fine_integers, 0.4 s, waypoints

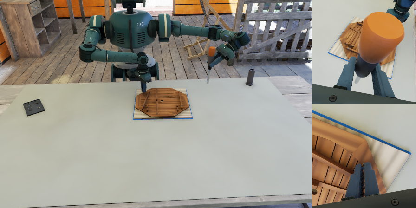R 324 67 45, 0 0 -100, -83 -55 0, 5. L 406 442 247, 13 -79 -60, -99 -17 1, 29. Base. Camera 1610 95 793, -83 3 -55, 5 100 -1
32385,6716,4538,27668,-14830,-18,456,40577,44234,24654,18216,-15311,9074,2911,0,0,0

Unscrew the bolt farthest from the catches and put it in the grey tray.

32390,6656,4543,31383,-1918,11,0,40561,44236,24733,18207,-15306,9086,12,3,0,1
